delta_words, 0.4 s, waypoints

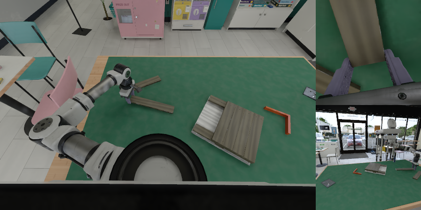R -174 640 457, 1 100 0, -27 0 -96, 51. Base. Camera 669, 0 85 53, 100 0 0

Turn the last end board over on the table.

R left 1 down 14 tipaway 0 close 2 B500500500
